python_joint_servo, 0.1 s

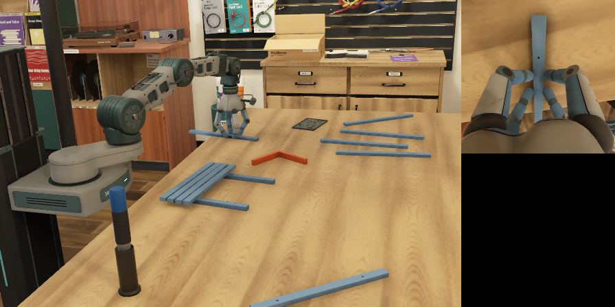R joints -49 -20 63 40 -1 77 -142, 359 627 780, 0 0 -100, -84 -54 0, 34, tips 0 -26 158, 28 0 158, 0 27 158, -27 0 157. Torso joints 473. Base. Camera 1007 -1332 1400, -30 90 -32, 95 30 -5
arm.servo_j([-0.848, -0.357, 1.097, 0.704, -0.019, 1.339, -2.486])
arm.gripper.move(0.034)
arm.move_thumb(0.000, -0.026, 0.158)
arm.move_index(0.028, 0.000, 0.158)
arm.move_middle(0.000, 0.027, 0.158)
arm.move_ring(-0.027, 0.000, 0.157)
torso.move(0.473)
base.move(0.000, 0.000, 0.000)

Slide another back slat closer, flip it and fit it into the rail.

arm.servo_j([-0.848, -0.356, 1.098, 0.703, -0.019, 1.340, -2.486])
arm.gripper.move(0.031)
arm.move_thumb(0.000, -0.024, 0.157)
arm.move_index(0.025, 0.000, 0.157)
arm.move_middle(0.000, 0.026, 0.157)
arm.move_ring(-0.024, 0.000, 0.157)
